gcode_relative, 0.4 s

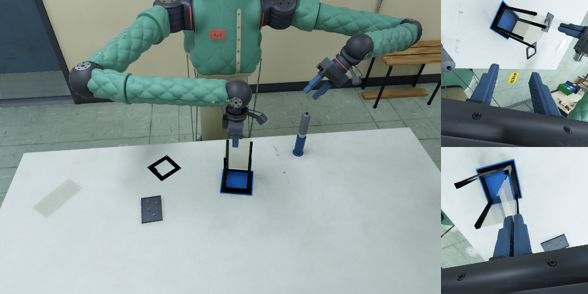R 706 -23 274, 0 0 -100, 98 -19 0, 2. L 585 260 378, 13 -66 -74, 13 -73 67, 44. Base. Camera 1534 -140 1114, -69 5 -72, 8 100 -1

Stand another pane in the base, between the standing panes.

T1 G91 G1 X0.4 Y-0.4 Z-68.8 A0.0 B0.0 C0.0 S0.0
